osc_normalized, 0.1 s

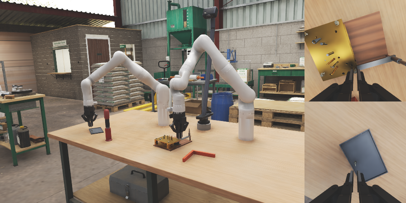R 506 -698 828, 0 0 -100, -55 84 0, 8. L 397 45 835, -2 -2 -100, -92 39 1, 8. Camera 1568 829 1297, -75 -63 -18, -64 77 -5

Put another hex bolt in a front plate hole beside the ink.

[0.000, 0.000, 0.000, 0.000, 0.000, 0.000, 0.79, -0.003, -0.002, -0.009, 0.000, 0.000, 0.000, 1.00]
